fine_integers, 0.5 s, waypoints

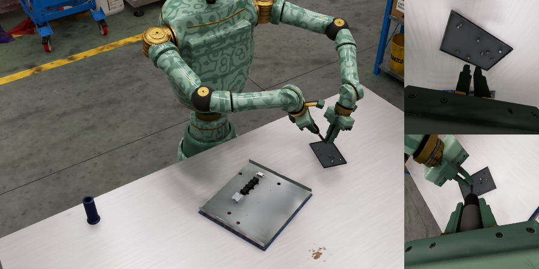R 537 135 192, 1 56 -83, 86 -43 -28, 29. L 539 235 77, 0 -38 -93, 100 -1 0, 10. Base. Camera 1606 -897 1380, -68 36 -64, 51 86 -5
53689,13542,19212,-22577,-12834,-4073,2939,53852,23514,7658,20218,19975,-3929,1000,0,0,0

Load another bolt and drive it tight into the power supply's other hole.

54698,1673,22701,-24053,-13610,-3014,32,54277,26966,4289,23413,20910,-78,1000,1,10,0
